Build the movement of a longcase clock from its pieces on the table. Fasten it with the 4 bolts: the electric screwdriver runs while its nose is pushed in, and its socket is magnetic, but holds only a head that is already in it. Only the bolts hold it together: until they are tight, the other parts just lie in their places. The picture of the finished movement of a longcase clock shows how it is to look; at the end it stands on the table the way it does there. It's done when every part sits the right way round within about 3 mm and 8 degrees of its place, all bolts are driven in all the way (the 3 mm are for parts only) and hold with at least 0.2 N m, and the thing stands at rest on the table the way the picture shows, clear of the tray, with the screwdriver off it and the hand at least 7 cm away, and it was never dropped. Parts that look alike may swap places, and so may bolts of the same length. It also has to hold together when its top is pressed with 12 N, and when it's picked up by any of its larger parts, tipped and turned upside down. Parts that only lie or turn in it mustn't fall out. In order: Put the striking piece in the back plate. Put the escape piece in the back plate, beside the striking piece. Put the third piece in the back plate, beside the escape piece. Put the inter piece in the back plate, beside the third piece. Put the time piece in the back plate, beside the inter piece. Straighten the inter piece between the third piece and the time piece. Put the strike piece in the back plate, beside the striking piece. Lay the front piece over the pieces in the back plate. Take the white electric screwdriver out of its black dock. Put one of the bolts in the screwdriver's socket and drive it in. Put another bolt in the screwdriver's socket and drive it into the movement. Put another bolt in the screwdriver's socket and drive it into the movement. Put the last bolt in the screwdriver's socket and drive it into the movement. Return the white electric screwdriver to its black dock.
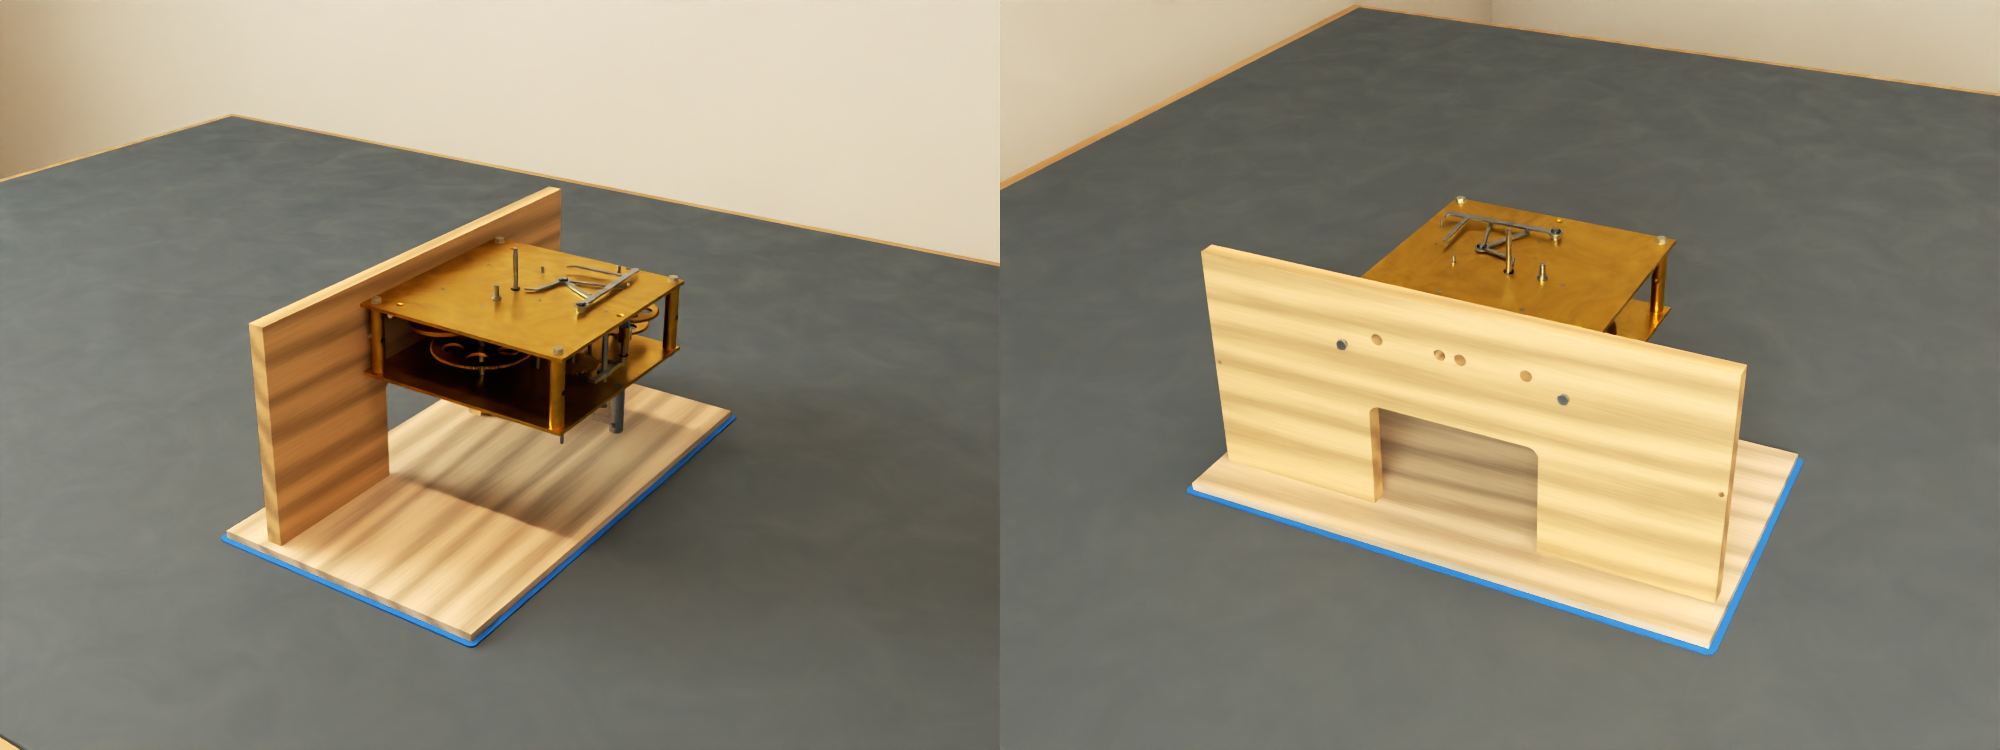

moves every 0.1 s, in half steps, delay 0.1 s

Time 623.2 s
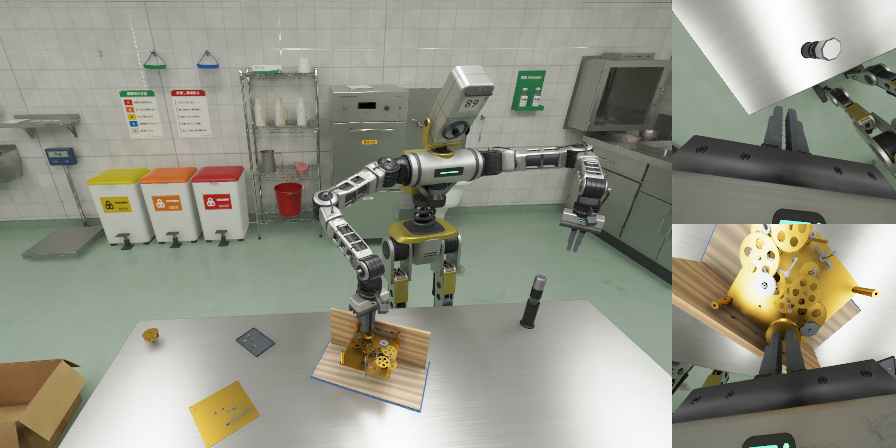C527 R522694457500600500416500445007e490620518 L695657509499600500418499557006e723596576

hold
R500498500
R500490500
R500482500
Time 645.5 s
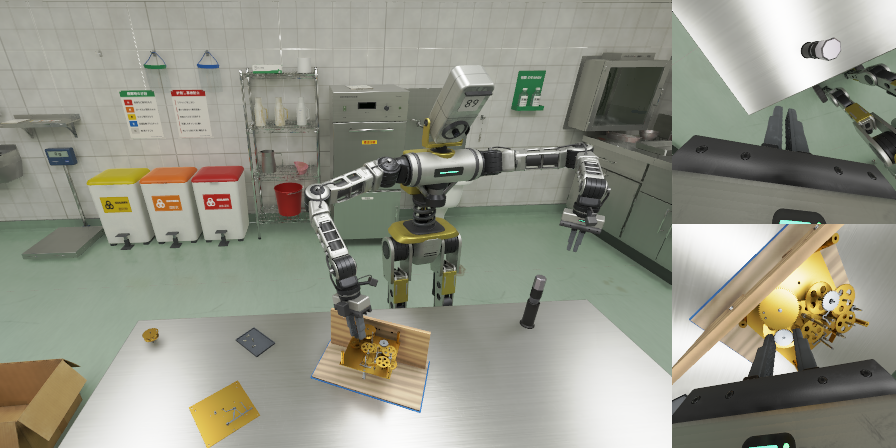C527 R515696451520596478567471432025e483618527 L695657509499600500418499557006e723596576

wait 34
R499500498504500500500
R499500498509498499500
R498500497512498500500
R500500496512496500500
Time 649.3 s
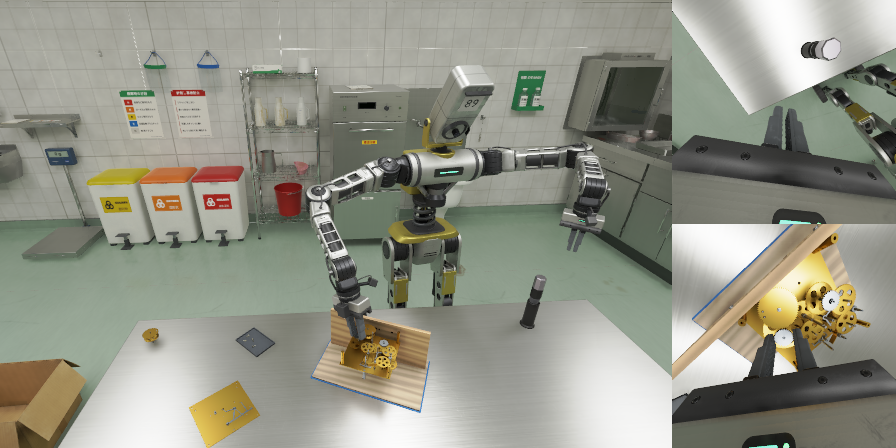C527 R515696451520596483567473431025e484618526 L695657509499600500418499557006e723596576

R500500496509490504500
R501500497507484508500
R502500496507482508500
R502502496507480508500
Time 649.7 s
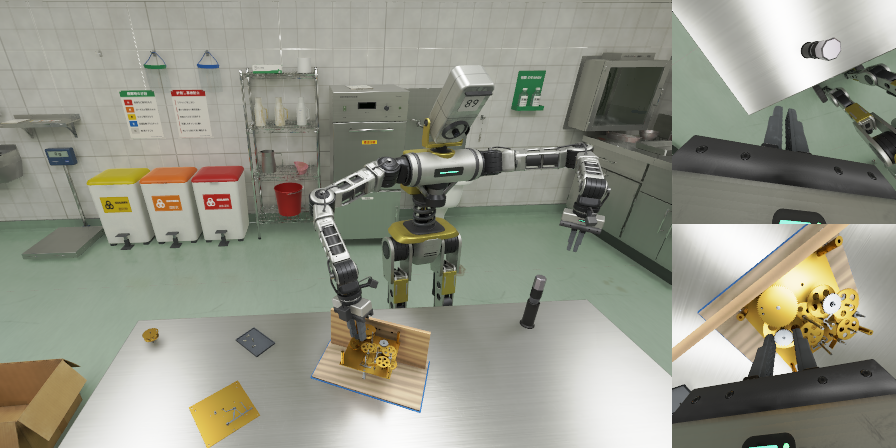C527 R515696450518598491574481436025e487620521 L695657509499600500418499557006e723596576

R503502498503480510500
R503502498500482512500
R503502498500482512500
R503502498500482512500
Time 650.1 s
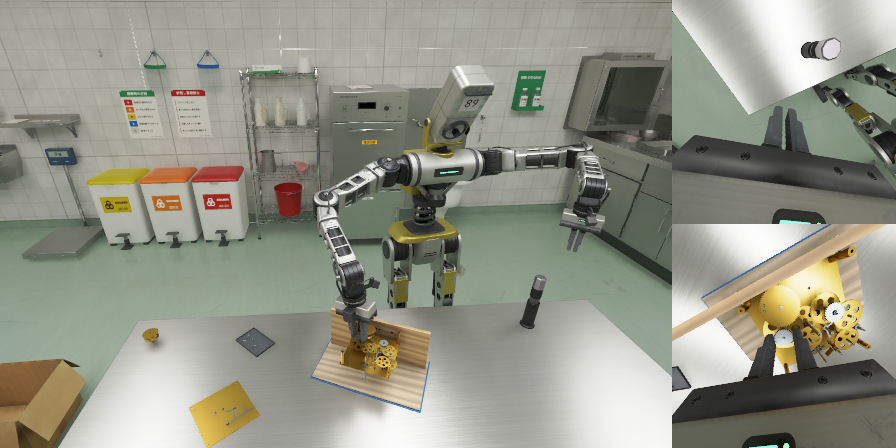C527 R516696449511599496584488447025e490620518 L695657509499600500418499557006e723596576

hold
hold
hold
hold
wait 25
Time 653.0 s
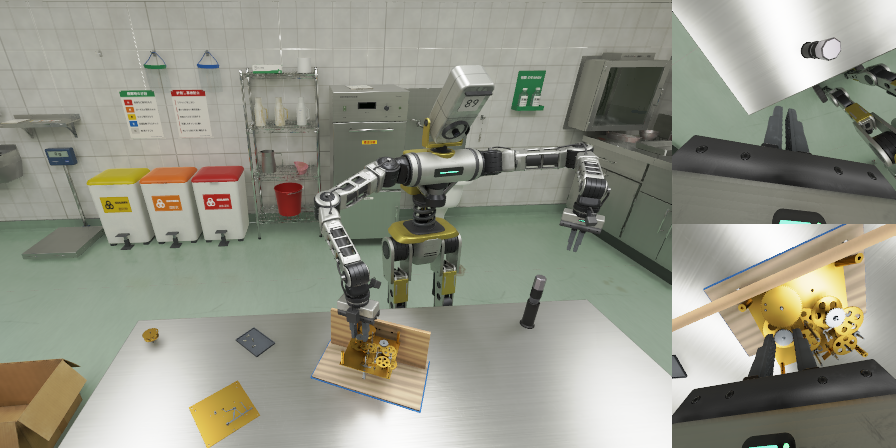C527 R516696449507600497588492453025e491620517 L695657509499600500418499557006e723596576

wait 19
R500502500500500500500
R503502501501500506500
R504502500504500511500
R503502498506500513500
R503502498504500511500
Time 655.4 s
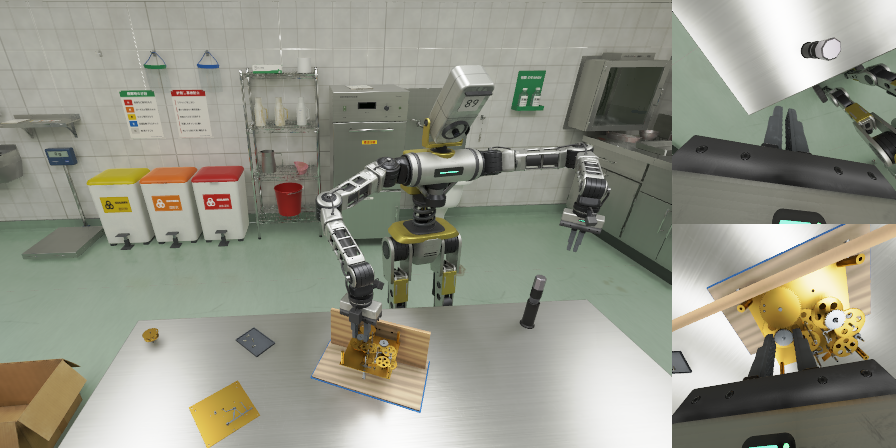C527 R517696449501600499588498453025e493620515 L695657509499600500418499557006e723596576

R502502499502500508500
hold
hold
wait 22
R500502500499500498500
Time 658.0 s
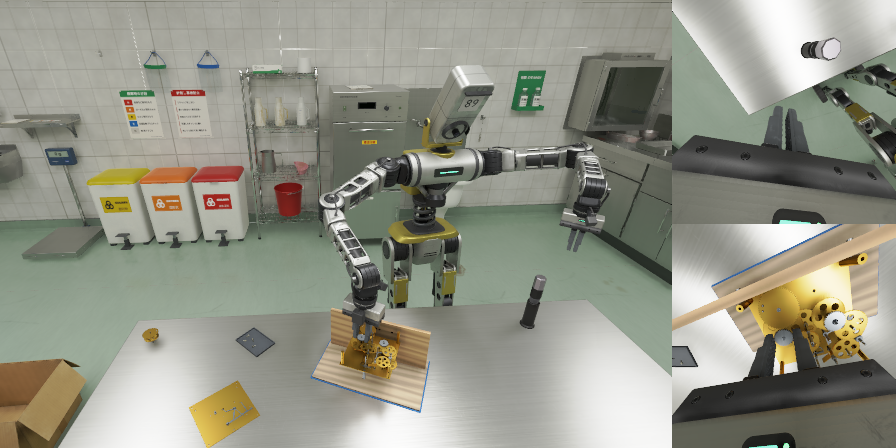C527 R517696449497600500588503453025e495620513 L695657509499600500418499557006e723596576

R500500500500500496500
R499500498499500494500
R499500498
hold
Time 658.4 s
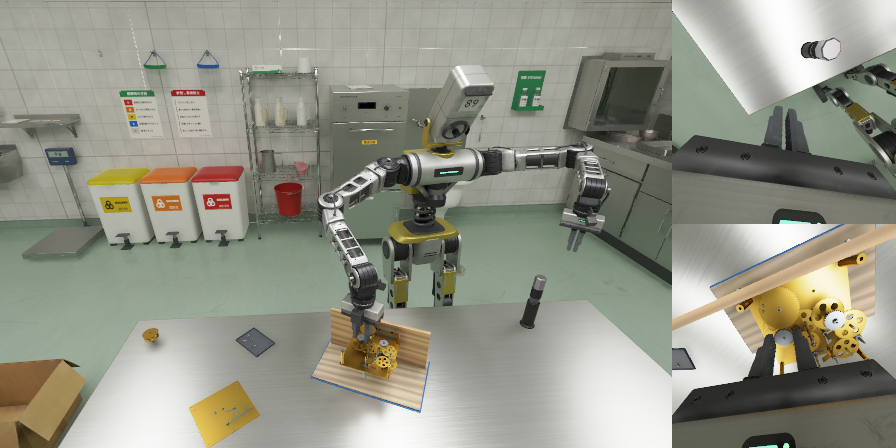C527 R517696449500600500588500453025e494620514 L695657509499600500418499557006e723596576

hold
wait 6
R500500500500500500514
R500500500500500500504
hold
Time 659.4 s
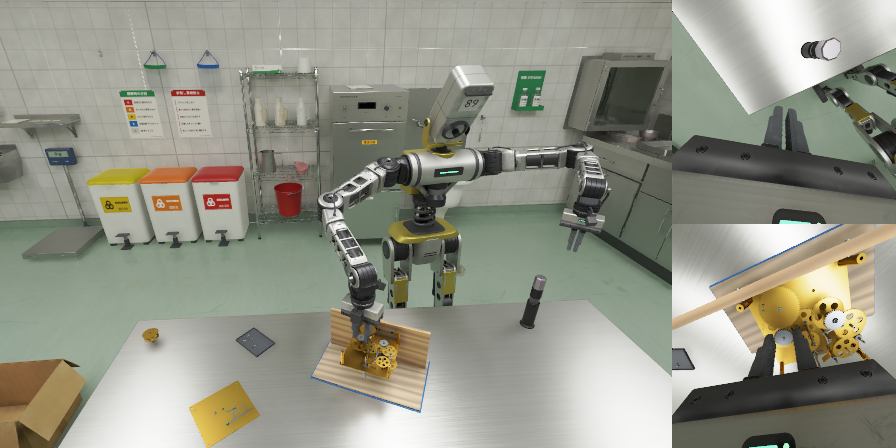C527 R517696449500600500588500453027e494620514 L695657509499600500418499557006e723596576

hold
hold
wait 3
R500496500
R500488500
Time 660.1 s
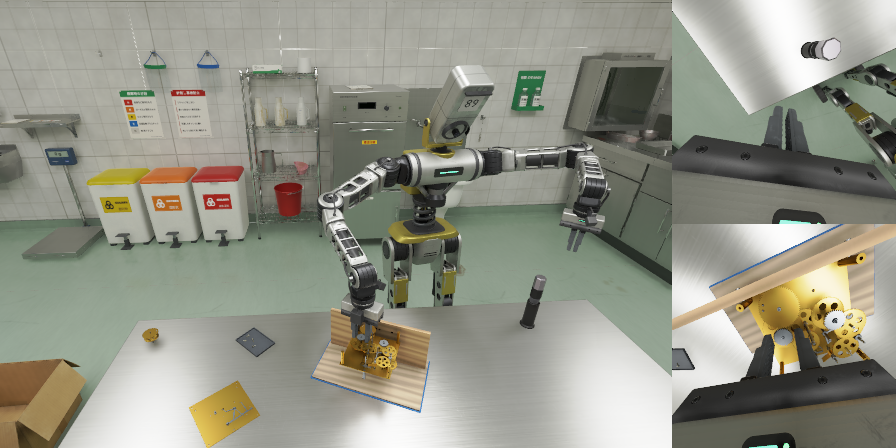C527 R517696449500600500588500453029e494620514 L695657509499600500418499557006e723596576

R500482500
R500478500
R500468500
R500454500
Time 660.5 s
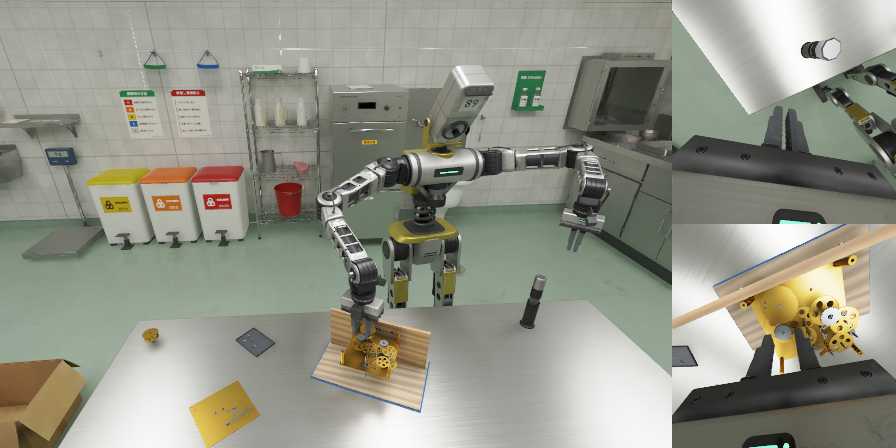C527 R517691449500600500588500453029e493619515 L695657509499600500418499557006e723596576

R500448500
R502456499
R502472499
R500488500
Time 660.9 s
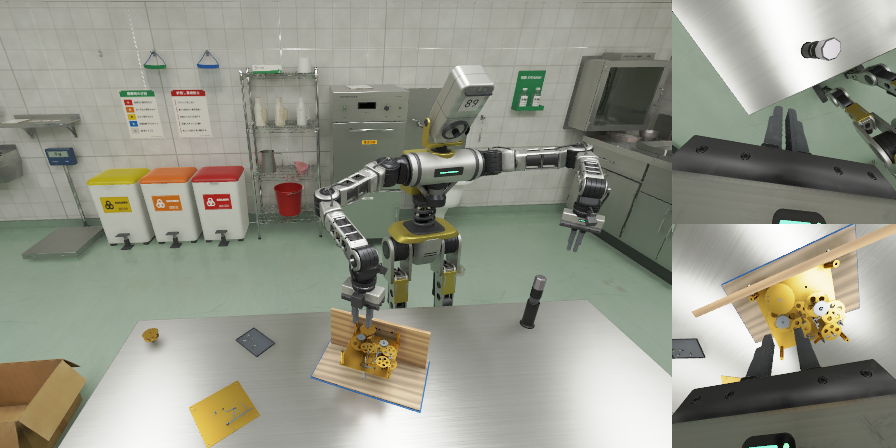C527 R517681449500600499588500453029e492616516 L695657509499600500418499557006e723596576

hold
hold
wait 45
R501500502500502500496
R504506507498524501500e495494503
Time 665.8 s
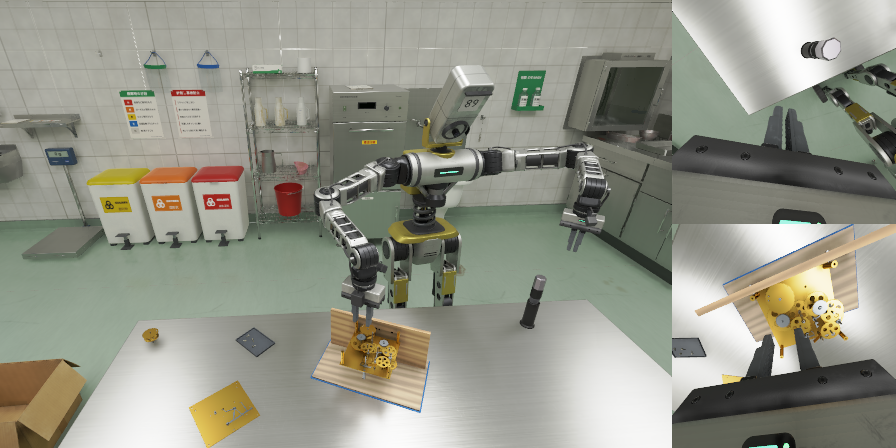C527 R517680449500600500588500453029e492616516 L695657509499600500418499557006e723596576

R509514515497552502495
R512520521496570500500
R513524522497578499495
R513524522495580499500
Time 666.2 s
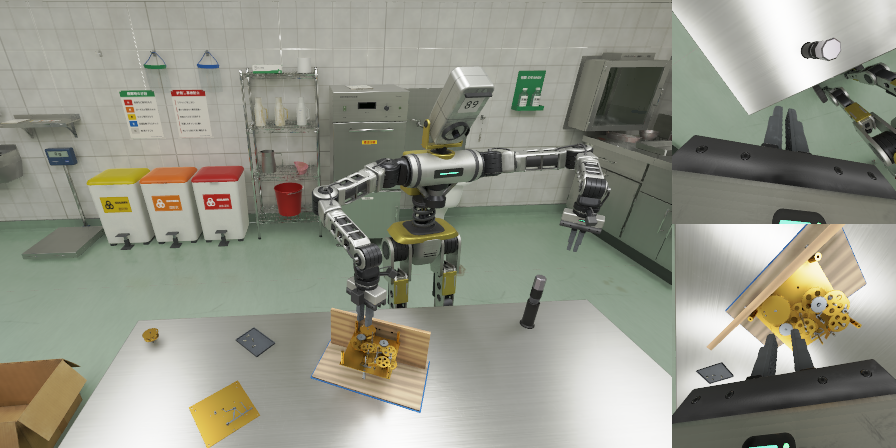C527 R519684452498600498561499421015e490616517 L695657509499600500418499557006e723596576

R513524522495580499500
R511520519496570498500
R509514515497554499500
R505508509497530499500
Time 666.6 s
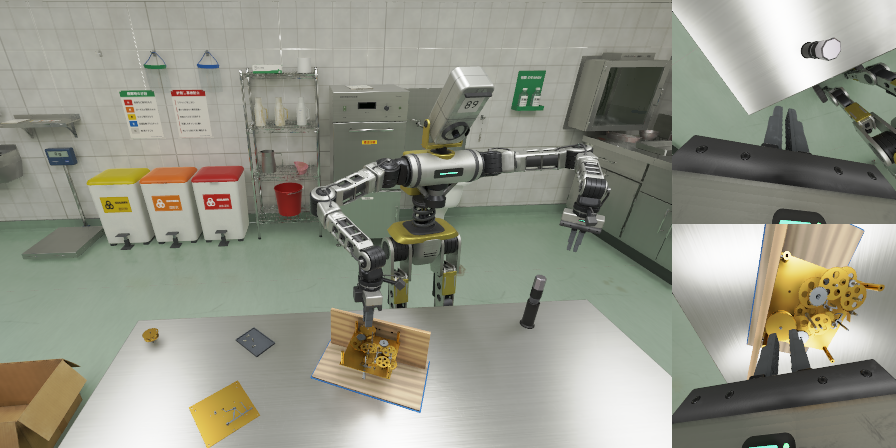C527 R522689457497600496510496401015e488617520 L695657509499600500418499557006e723596576

R502502503500510500503
hold
R502500499500500500495
hold
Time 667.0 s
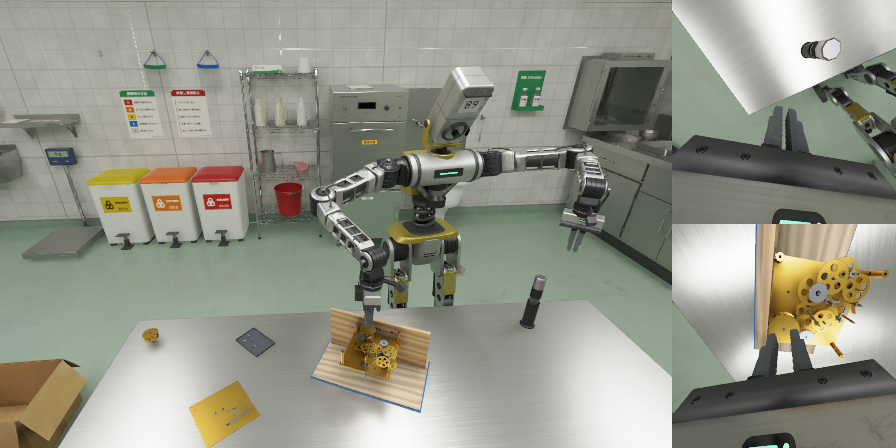C527 R522689458497600495502496400017e488618520 L695657509499600500418499557006e723596576

hold
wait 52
R500504500
R498514501499500498500
R498524501
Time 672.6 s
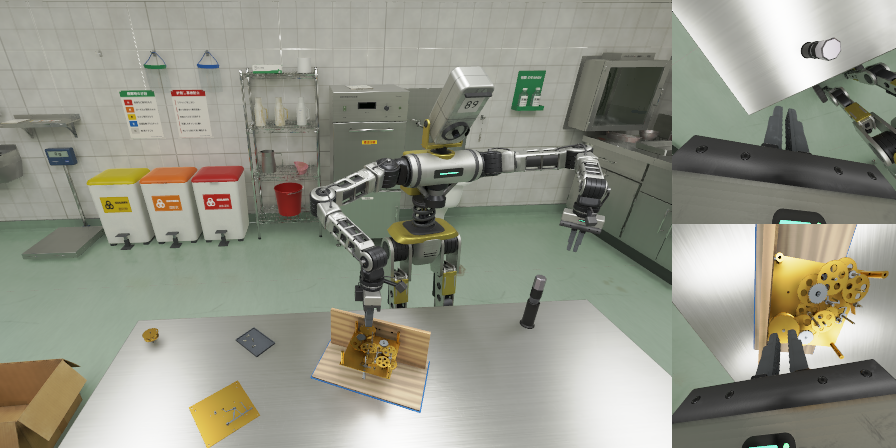C527 R523690457497600495502495400012e488618520 L695657509499600500418499557006e723596576

R497522499
R499516498
R499512498
R500510500
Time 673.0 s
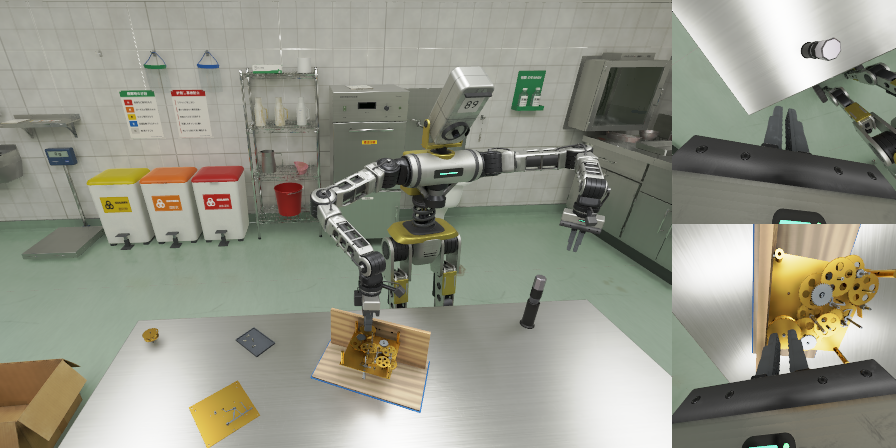C527 R522694457498600495502495400012e488619520 L695657509499600500418499557006e723596576

hold
hold
R500502500500500500495
hold
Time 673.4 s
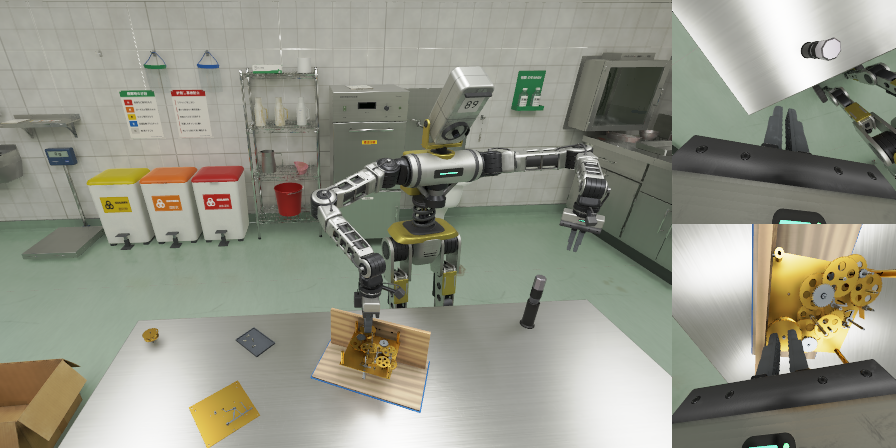C527 R522695457497600495502495400012e488619520 L695657509499600500418499557006e723596576

hold
hold
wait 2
R500502500500500500495
hold
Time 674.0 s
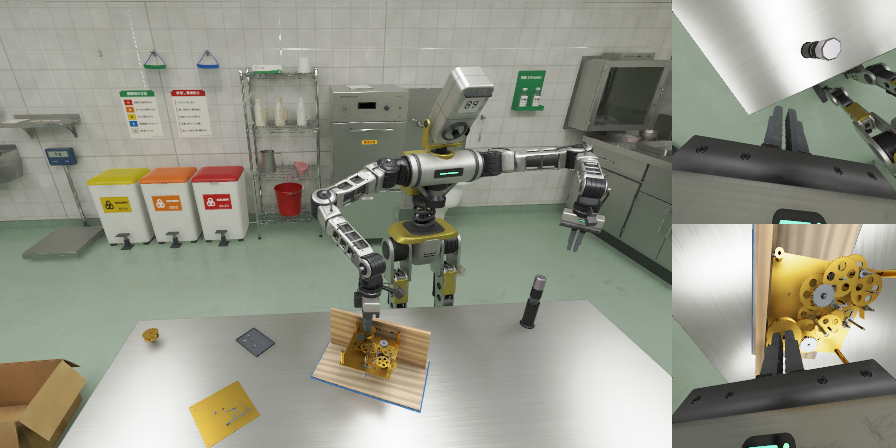C527 R522695457497600495502495400004e488619520 L695657509499600500418499557006e723596576

hold
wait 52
R500502500503500501500
R502500499504500507500
R504500500505500509500
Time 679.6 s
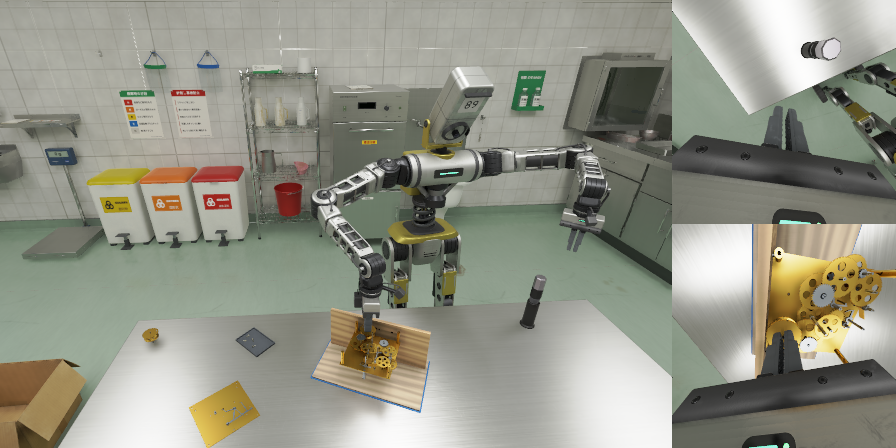C527 R522695457497600495502495400003e489619519 L695657509499600500418499557006e723596576

R504500500505500509500
R503500501503508505500
R500500500498520501500
R500500500497526499500
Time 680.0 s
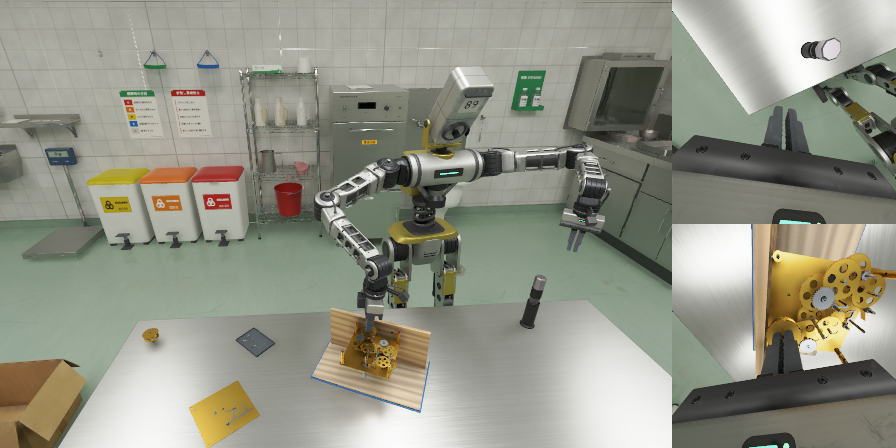C527 R523695457491600498499498400003e491620517 L695657509499600500418499557006e723596576

R500500500499526498500
R500500500499514498500
R498500501498500497500
R498500501499492494500
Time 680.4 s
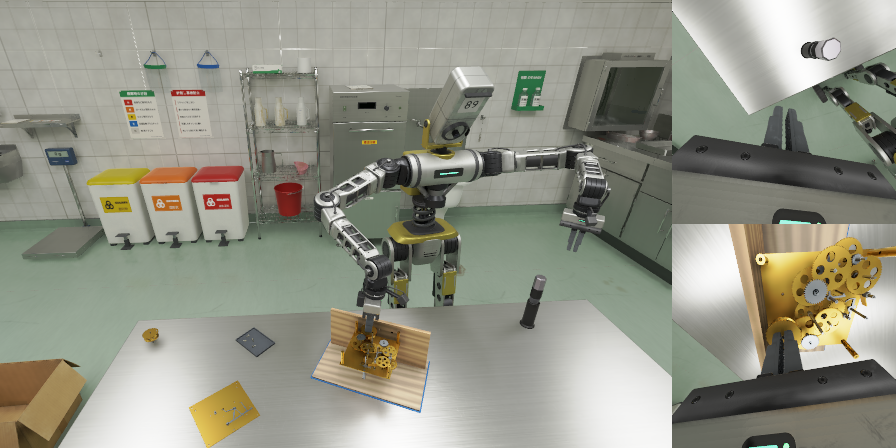C527 R523695457491600498483497401003e491620517 L695657509499600500418499557006e723596576

R497500499499490494500
R497500499500490496500
R497500499500492496500
R497500499500494496500
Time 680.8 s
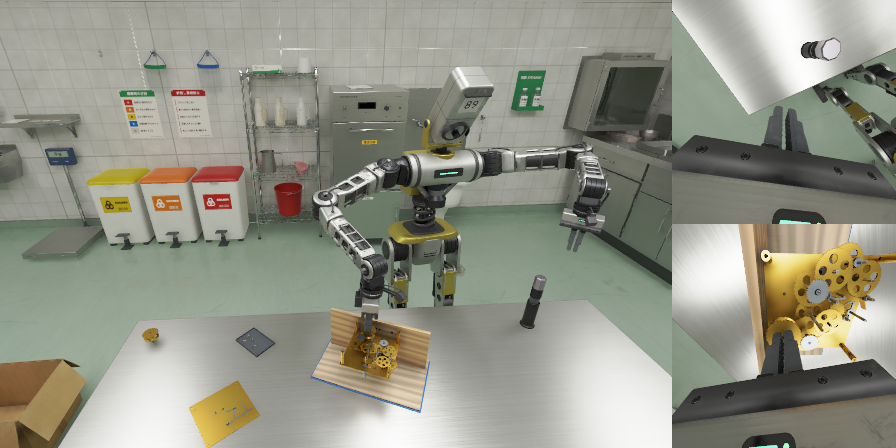C527 R522695457496600497489497401003e489620519 L695657509499600500418499557006e723596576

R499502498502498496500
R501500497503500498500
R501500497503500498500
R501500497503500498500
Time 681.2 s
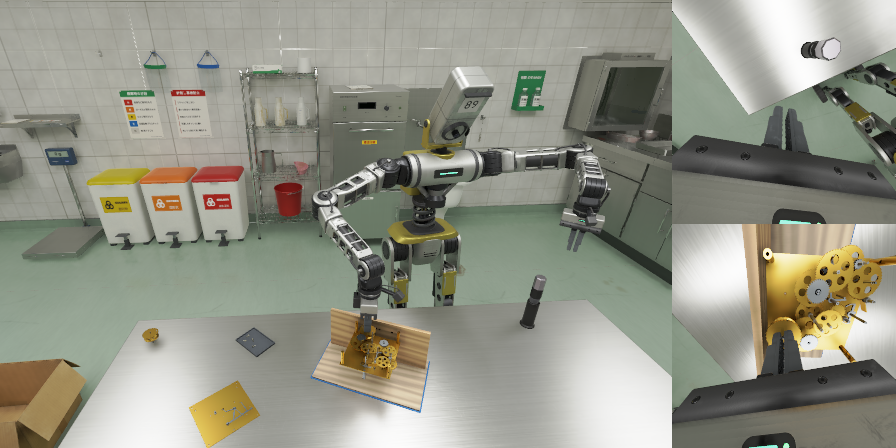C527 R522695457499600498492498400003e489620519 L695657509499600500418499557006e723596576

hold
R499500498502498499500
R500500500
R500500500
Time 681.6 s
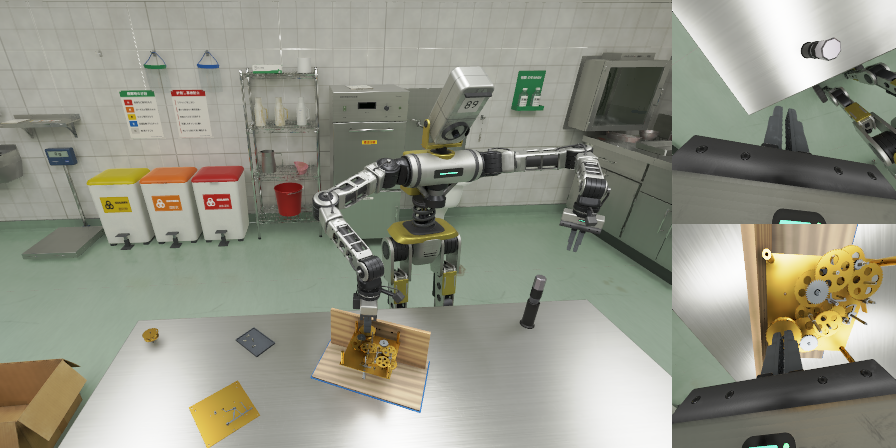C527 R522695457500600501492501400003e490620518 L695657509499600500418499557006e723596576

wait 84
R500498500
hold
hold
R500498500498500501515
R500498500498500501505
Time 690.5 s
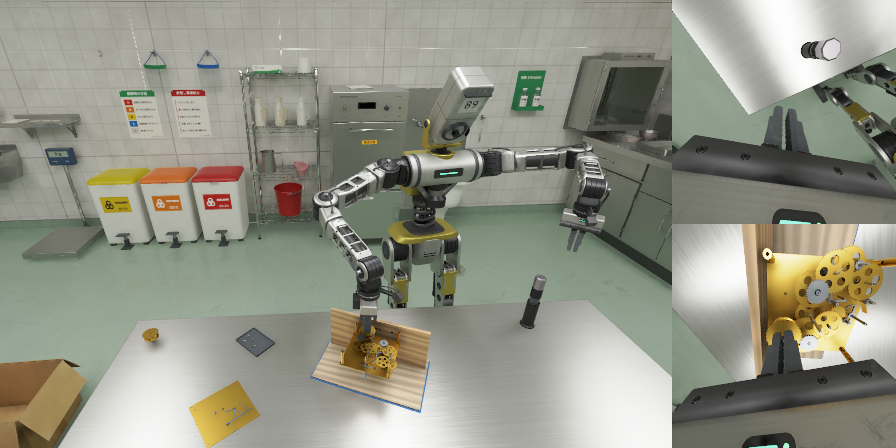C527 R522695457500600501493501400003e490620518 L695657509499600500418499557006e723596576

hold
hold
hold
hold
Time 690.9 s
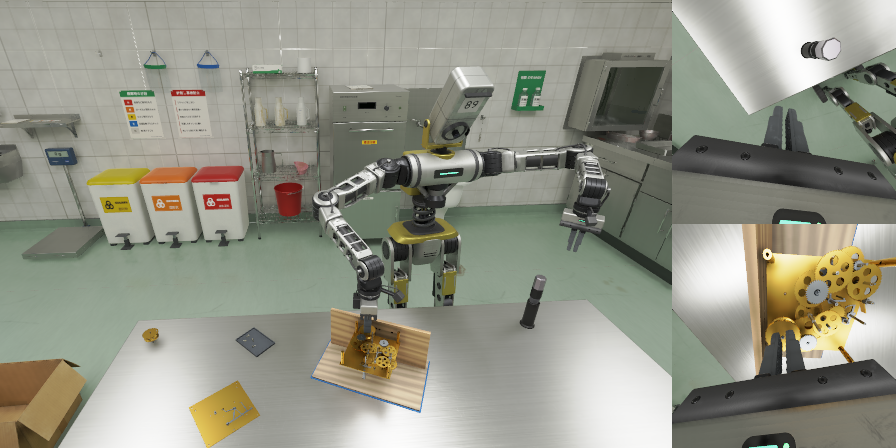C527 R522695457500600500493500400007e490620518 L695657509499600500418499557006e723596576

R499496503
R501488502
R500478500
R499474498
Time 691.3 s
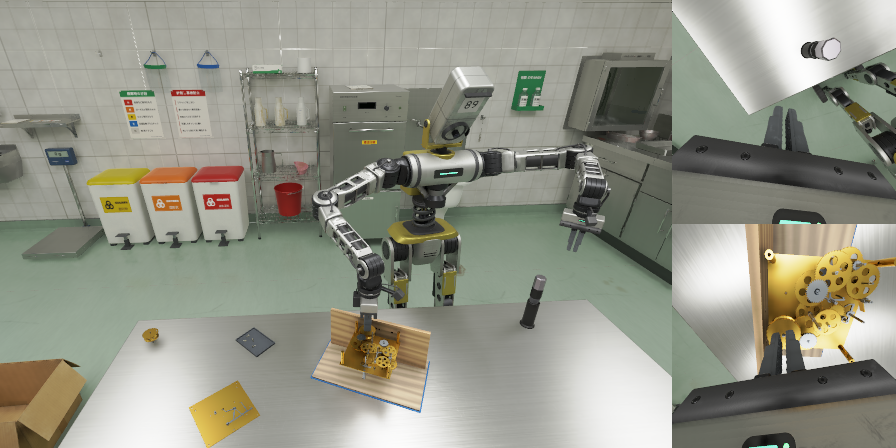C527 R522693457500600500493500400007e490620518 L695657509499600500418499557006e723596576

R500466500500500500520
R501452502
R500450500500500500521
R500458500
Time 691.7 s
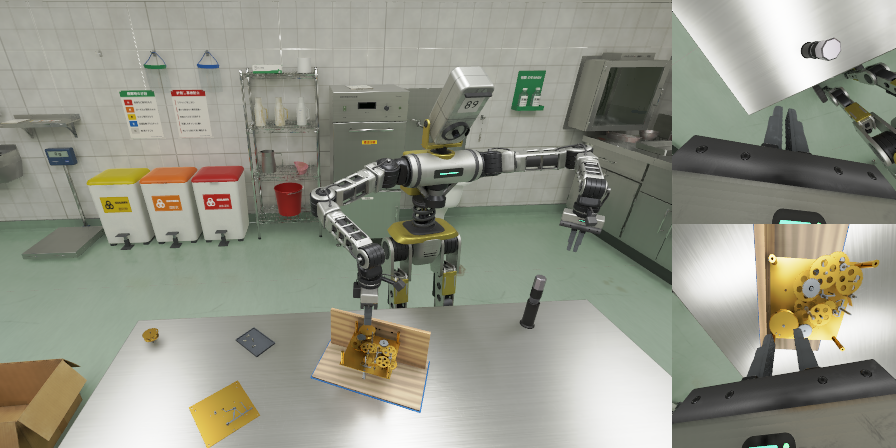C527 R522684457500600500493500400041e488618519 L695657509499600500418499557006e723596576

R498474501
hold
R500498500
hold
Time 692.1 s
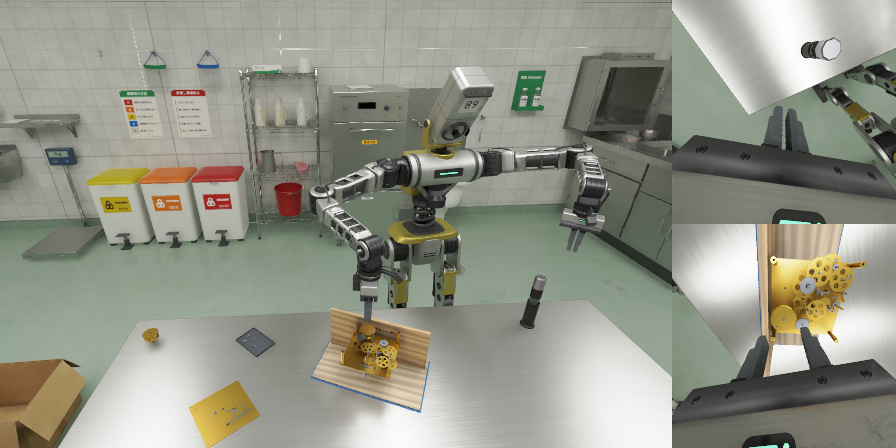C527 R522679457500600500493500400045e487616520 L695657509499600500418499557006e723596576

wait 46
R503498501 L497500499500502500500
R514488508500506500500 L486506492500510500500
R530476515500512500500 L469512484500522500500
R547464523500518500500e502486496 L451518473500534500500
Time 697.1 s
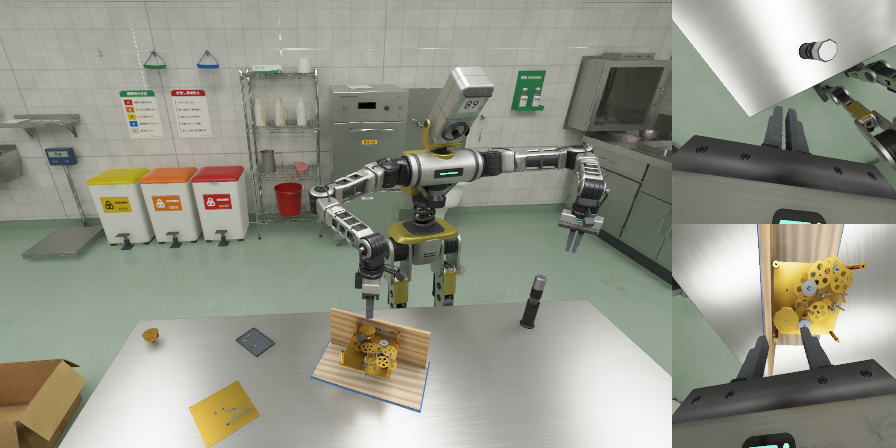C527 R524677458500600500489500401045e487616520 L693658508499600501421499562006e722596575

R563454530502522499500 L436522464500544500503
R572450534502524499500 L430526461500550500500
R574452533500524500500 L425528461500552500500
R567454530500524500500 L424526459498552501500
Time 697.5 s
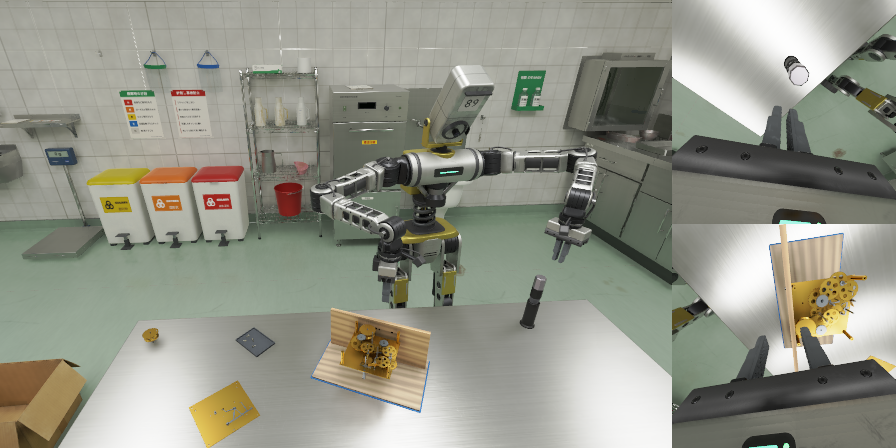C527 R538667465500600500473500404045e489613518 L678663500500600501447499585009e717596562

R560460529502522499500 L424526459498554501500
R544470522502516499500e514488485 L424528459500554500500e450508437
R527482514500510500500 L424528459500552500505
R513492506 L426524458500552500500
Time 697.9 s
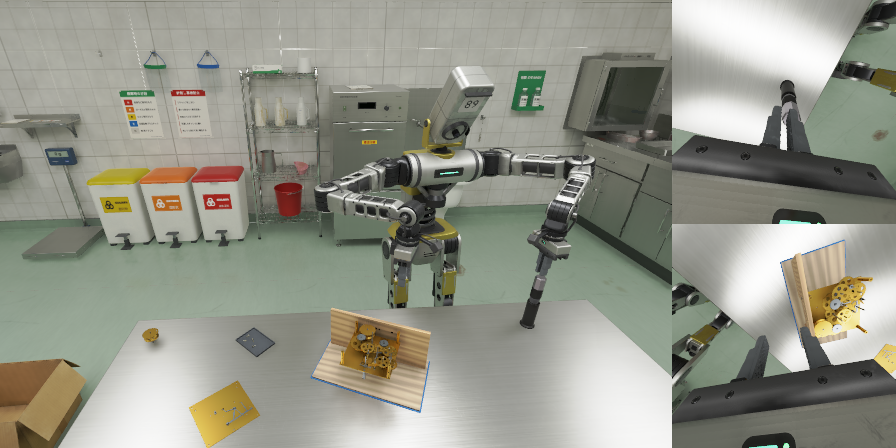C527 R549659470500600500459500409045e492611514 L661669491500600501486499599012e707599547

L426524458498554501500
L424528459498554501500
R499500498 L424530459498552501500e432518453
L431524462498548501500
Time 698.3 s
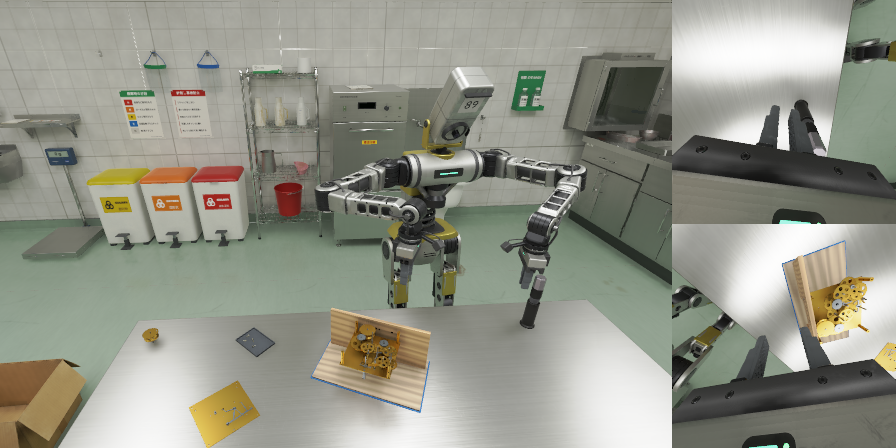C527 R551659471500600500458500409045e493611514 L645675482500600501527499596014e694603535

L441516468499542498503
L456512478499532498500
L472510484498520501496
L486506492
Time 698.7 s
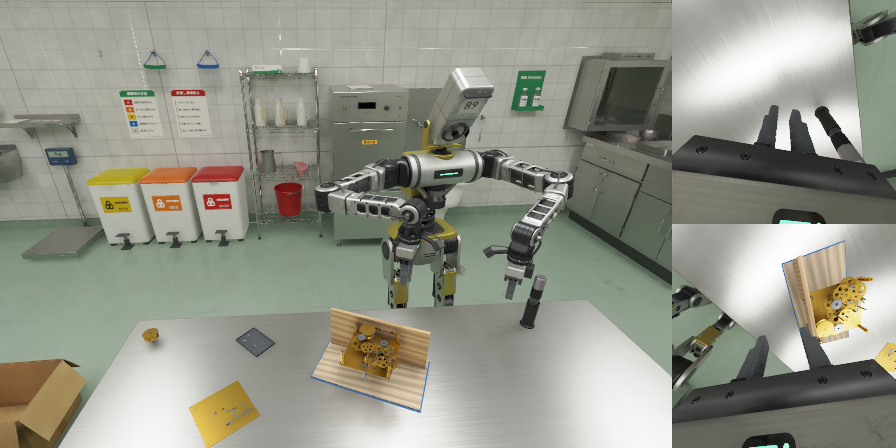C527 R550659471500600500458500409045e493611514 L633679476501600501553498585017e680607527

L496502498500502500500
hold
hold
hold
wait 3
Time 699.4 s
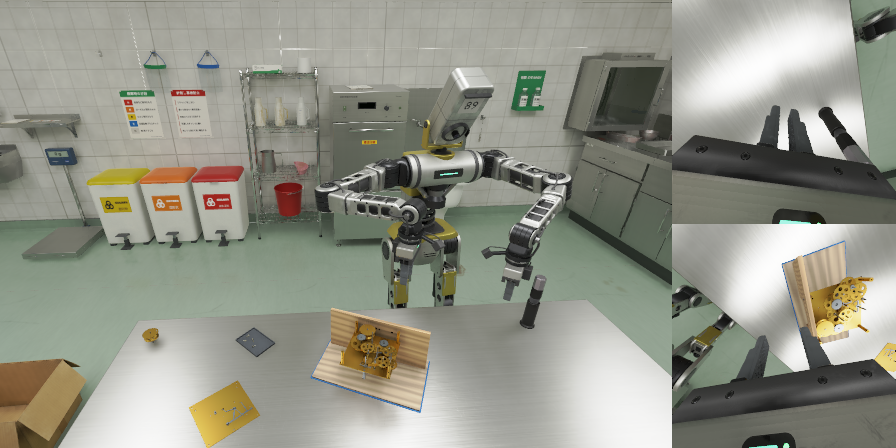C527 R550659471500600500458500409045e493611514 L632679475501600501555499583013e679608527

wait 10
B500500498
R495500503500502500500 L495500499 B500500493
R487500506500504500500 L486500497500504500500 B500500486
R481500507500504500500 L481500495500506500500 B500500480
R477500509500506500500 L478500495500504500500 B500500475
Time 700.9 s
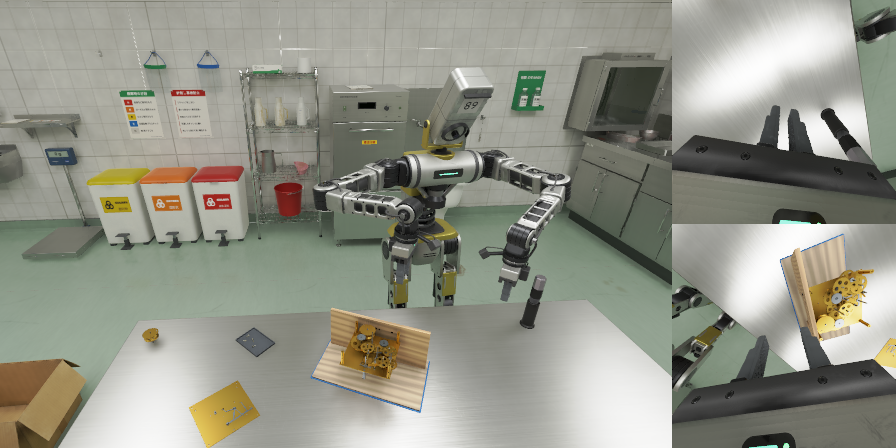C527 R547659472500600500455500411045e490611517 L628679474501600501558499581013e676608524

R477500509500506500500 L478500495500504500500 B500500469
R480500510502504499500 L479500496500506500500 B500500463
R480500510502504499500 L479500496500506500500 B500500458
R481500511500506500500 L477500497500504500500 B500500453
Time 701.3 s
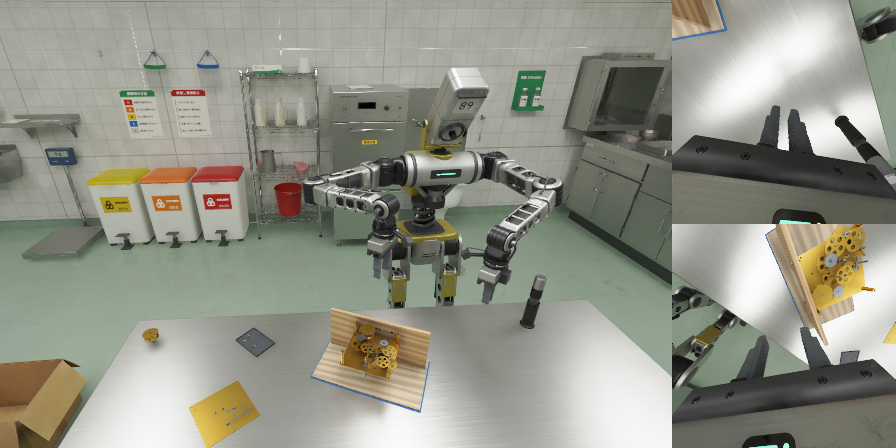C527 R531659480500600501444500417045e481611531 L612679471501600501568499573013e665609516

R482500513 L478500499500504500500 B500500448
R482500513500504500500 L481500500498504501500 B500500444
R484500512500504500500 L482500501498504501500 B500500439
R487500513500504500500 L482500501500504500500e482494501 B500500435
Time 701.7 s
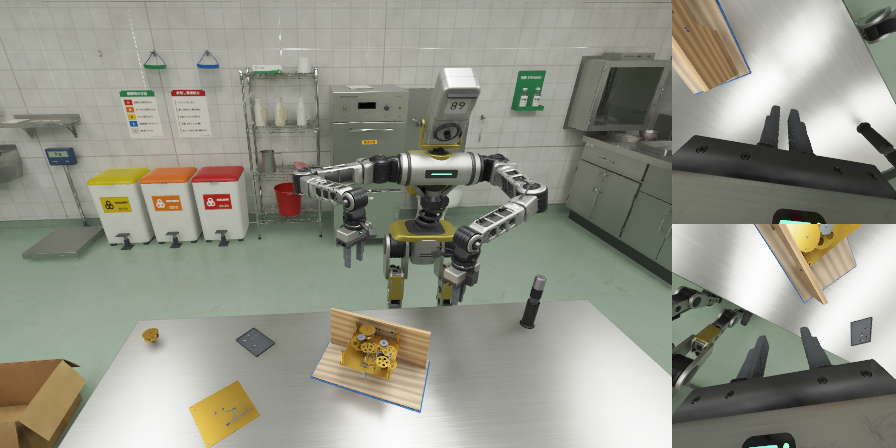C527 R510658494500600500429500430045e470611554 L587679470501600501581499559013e647610506

R487502513500504500500 L483500503500504500500 B500500432
R488502512500504500500 L485498502500504500500 B500500428
R491500512 L486500504500504500500 B500500425
R493498511500502500500 L489500504 B500500423
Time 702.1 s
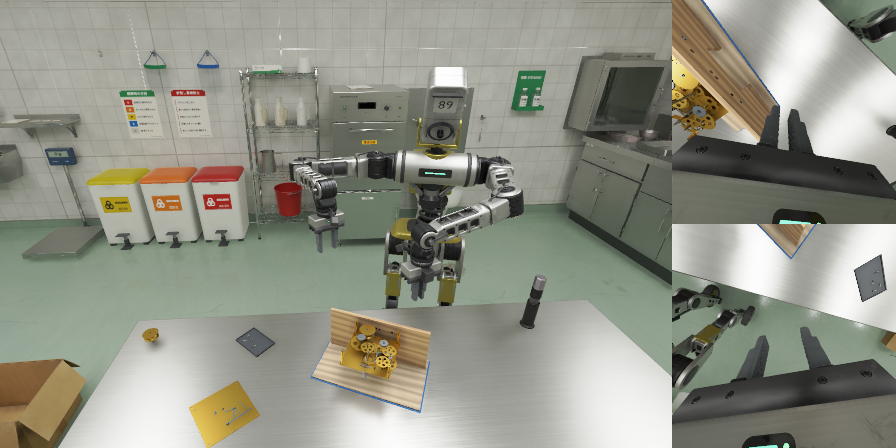C527 R488659518500600500414500449045e464610585 L558679475501600501593499537013e624609498

R495500510500504500500 L491500505500502500500 B500500421
R495500508 L493500504500502500500 B500500419
R497500507 L493500504 B500500418
R499500505 L495500503498502501500 B500500417
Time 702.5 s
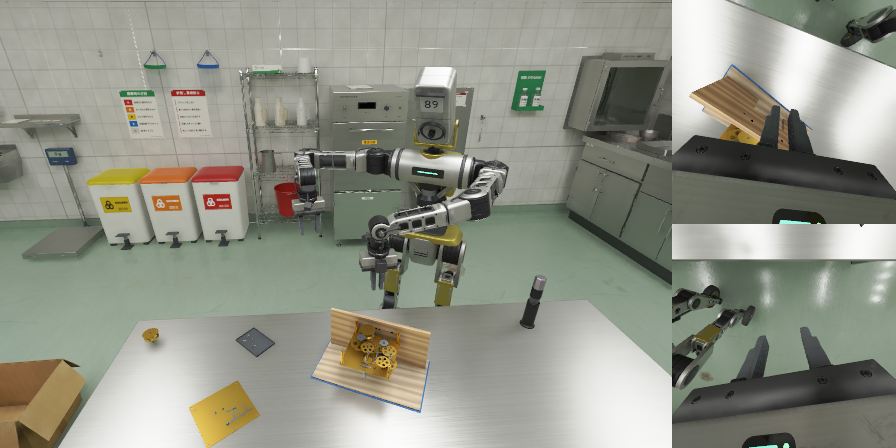C527 R472659548500600500404500474045e466610620 L528679489501600500599499512013e598610495

R499500505500502500500 L497500502 B500500417
B500500417
B500500417
B500500418
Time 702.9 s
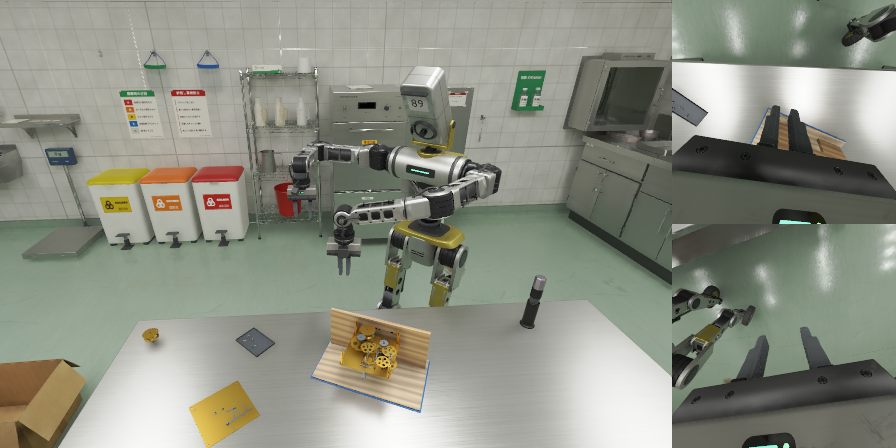C527 R464659583500600500400500500045e478610653 L503679511501600500599499485013e572610498

R501500497 B500500420
R500500496 L503500498 B500500421
R500500493502498499500 L504500495500498500500 B500500423
R500498493 L502498492 B500500426
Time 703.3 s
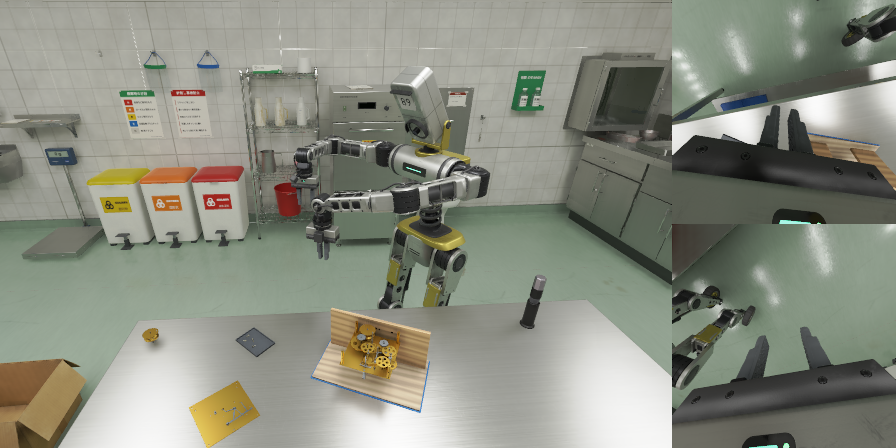C527 R466659615500600500403500525045e496610680 L485679536501600499592499461013e549610507

R498498489500498500500 L503498489500498500500 B500500430
R497500488 L504500488500498500500 B500500433
R494500487500496500500 L504500488500496500500 B500500437
R494500487500496500500 L504500488 B500500441
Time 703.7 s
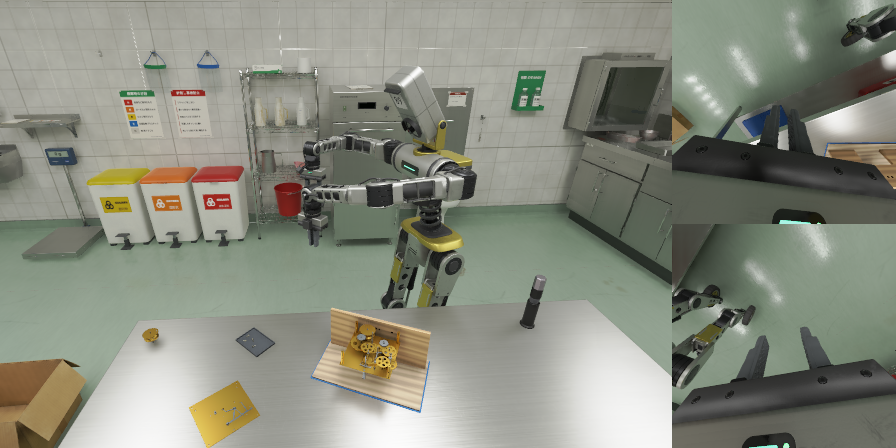C527 R473659641501600500410501544045e515610698 L475679559501600499582499443013e531609517

R494500487500496500500 L503500486500496500500 B500500445
R493500485500496500500 L502500485 B500500449
R492500484500496500500 L504500484500496500500 B500500454
R490500483500496500500 L503500482500496500500 B500500460
